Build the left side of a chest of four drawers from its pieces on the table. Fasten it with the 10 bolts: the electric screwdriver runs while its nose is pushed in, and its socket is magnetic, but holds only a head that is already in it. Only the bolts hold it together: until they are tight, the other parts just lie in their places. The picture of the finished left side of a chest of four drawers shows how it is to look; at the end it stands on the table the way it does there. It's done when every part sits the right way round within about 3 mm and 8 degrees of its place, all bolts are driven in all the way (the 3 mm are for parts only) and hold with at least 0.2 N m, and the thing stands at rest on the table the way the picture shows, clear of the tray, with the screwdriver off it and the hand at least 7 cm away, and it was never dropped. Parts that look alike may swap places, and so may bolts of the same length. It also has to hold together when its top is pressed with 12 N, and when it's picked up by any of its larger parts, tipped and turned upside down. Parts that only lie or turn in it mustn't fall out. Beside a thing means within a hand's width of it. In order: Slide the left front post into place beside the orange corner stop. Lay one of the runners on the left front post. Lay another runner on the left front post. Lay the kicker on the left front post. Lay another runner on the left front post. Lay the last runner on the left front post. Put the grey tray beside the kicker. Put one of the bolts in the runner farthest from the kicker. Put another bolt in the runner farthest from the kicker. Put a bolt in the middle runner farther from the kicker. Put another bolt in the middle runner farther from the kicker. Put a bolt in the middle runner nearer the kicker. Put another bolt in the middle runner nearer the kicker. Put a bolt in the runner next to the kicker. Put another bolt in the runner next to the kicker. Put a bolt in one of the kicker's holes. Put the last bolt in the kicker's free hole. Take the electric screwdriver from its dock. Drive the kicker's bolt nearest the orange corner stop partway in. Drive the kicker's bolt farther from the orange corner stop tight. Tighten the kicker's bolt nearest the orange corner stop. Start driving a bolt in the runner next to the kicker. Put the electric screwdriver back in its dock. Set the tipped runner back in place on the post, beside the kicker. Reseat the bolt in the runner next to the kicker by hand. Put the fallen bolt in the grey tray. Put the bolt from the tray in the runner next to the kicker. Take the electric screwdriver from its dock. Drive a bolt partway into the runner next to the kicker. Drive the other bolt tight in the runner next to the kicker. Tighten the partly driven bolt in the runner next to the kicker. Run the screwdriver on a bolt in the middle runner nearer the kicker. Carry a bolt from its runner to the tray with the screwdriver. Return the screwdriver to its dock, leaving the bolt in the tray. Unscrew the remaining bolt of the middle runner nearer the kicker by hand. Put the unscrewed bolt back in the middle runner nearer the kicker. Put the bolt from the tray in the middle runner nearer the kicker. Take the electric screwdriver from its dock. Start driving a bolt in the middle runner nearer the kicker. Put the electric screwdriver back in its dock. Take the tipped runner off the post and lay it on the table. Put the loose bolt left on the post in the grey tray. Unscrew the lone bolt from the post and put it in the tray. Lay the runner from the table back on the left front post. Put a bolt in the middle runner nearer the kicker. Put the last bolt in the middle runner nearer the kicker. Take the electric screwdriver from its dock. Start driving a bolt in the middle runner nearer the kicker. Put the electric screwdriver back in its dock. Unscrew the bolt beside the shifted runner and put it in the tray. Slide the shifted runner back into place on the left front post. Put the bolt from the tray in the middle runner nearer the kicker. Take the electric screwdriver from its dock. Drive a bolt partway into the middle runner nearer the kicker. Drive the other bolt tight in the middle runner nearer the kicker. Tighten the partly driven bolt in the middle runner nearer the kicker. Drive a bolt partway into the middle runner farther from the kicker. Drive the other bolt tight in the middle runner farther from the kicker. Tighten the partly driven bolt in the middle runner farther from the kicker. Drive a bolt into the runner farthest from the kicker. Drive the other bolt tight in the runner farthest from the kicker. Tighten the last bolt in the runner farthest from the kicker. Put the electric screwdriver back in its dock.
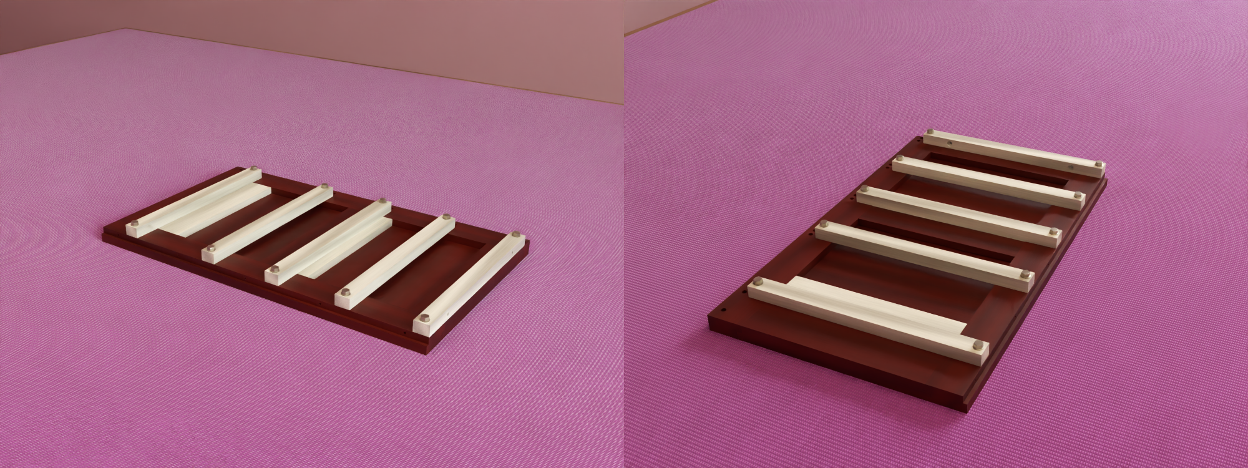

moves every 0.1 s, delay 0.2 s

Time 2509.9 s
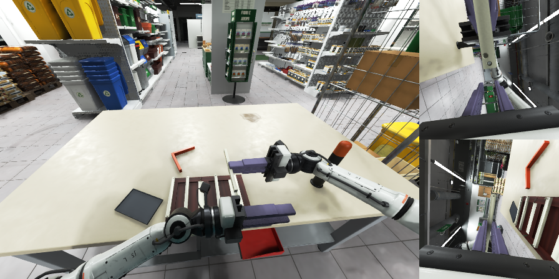C537 R515585326400499492499600500012e619573268 L548589294600500508500400503030e417604253 E497538

hold
hold
hold
hold
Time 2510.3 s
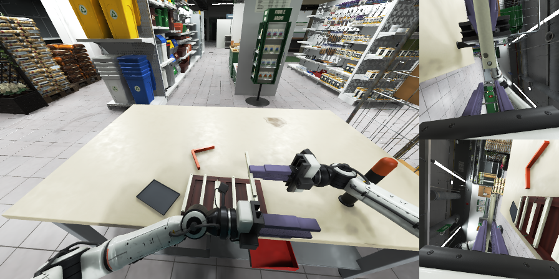C539 R536587323400499506499600500012e630575251 L564591286600500493500400503030e428606266 E504538

hold
R500500501
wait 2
L498500500
L490500501
R500501500500500499500 L481500502501500500481
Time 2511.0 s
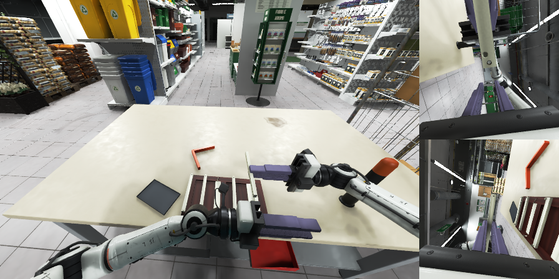C539 R537587323400499507499600500012e630575250 L564591286600500493500400503030e428606266 E504538

R502504500499500496500 L475502504504500501500
R506508500499500492500 L474503505508499502500
R510512500499500488500 L481504507512499504500
R512515499499500484500 L489504509516499505500
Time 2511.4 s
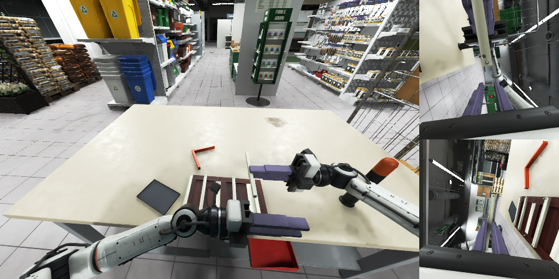C539 R537588323400502507502600499012e630574250 L557591287600501493501400500018e422604264 E504538

R514518500499500482500 L494505510518499505500
R515518500499500482500 L495505509518499505500
R515518500499500482500 L495506510518499505500
R516518500499500481500 L495505510518499506500
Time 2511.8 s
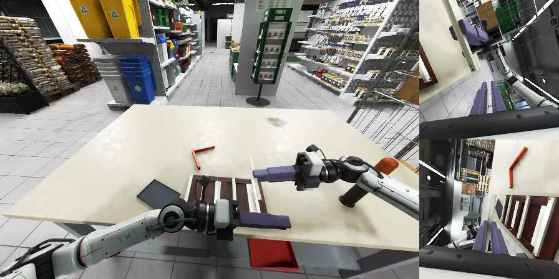C539 R542594323403524507524597498012e633568250 L551593291599509496508403478011e416601266 E504538

R515518500498500481500 L495505510518499506500
R516517500498500482500e502485505 L495505511518498505500
R516517500499500482500 L494506511518499506500
R516516499499500482500 L494505510517499506500
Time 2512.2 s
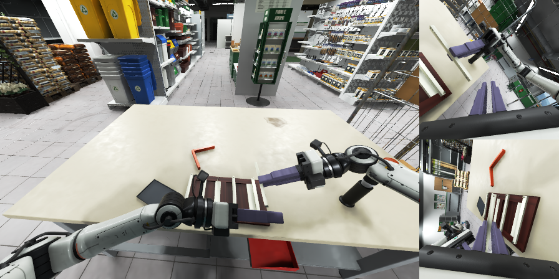C539 R548602323413550506549587496012e635561251 L548594295598518501517414452011e414598269 E504538

R517516500499500482500 L495505509517500506500
R518516500498500481500 L495505510518500507500
R517516500498500481500 L494505510518500507500
R517516501499500482500 L494505510517501507500
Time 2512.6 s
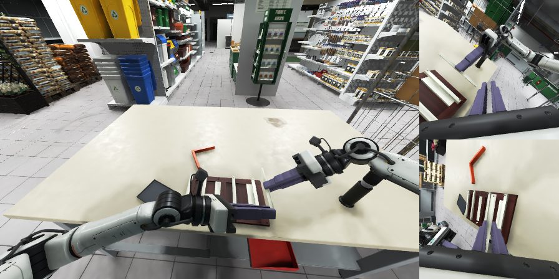C538 R550608319430571506571570495012e629555249 L539595295596526508524431431011e406595266 E504538

R517516500499500482500 L494505510516502508500
R518516500499499482500 L495505510517502508500
R518515500499500481500 L495505510517502508500
R518515500498500481500 L494504510516502508500
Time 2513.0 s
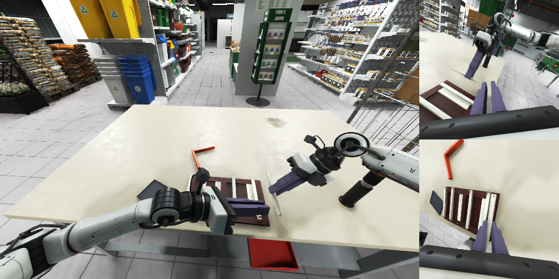C538 R557615319452588504587548493012e627553253 L537596299593534514529455416011e405593269 E504538

R518514500498500482500 L494505510516503508500
R518513500499500482500 L494505510516503509500e498490511
R517512500499500484500 L494505510516503510500
R514512500499500487500e493498511 L494505510516503510500
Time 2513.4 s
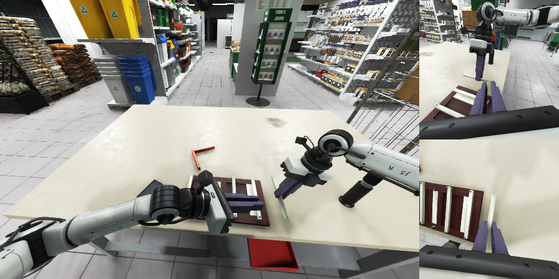C538 R565622320478598502597522493012e624552259 L535598303589540520530481406011e404590272 E504538

R509512500500500491500 L494505510516504509500
R504512500500500495500 L494505510515504510500
R501512499 L494504510515504510500
R501511499 L494504510515505510500
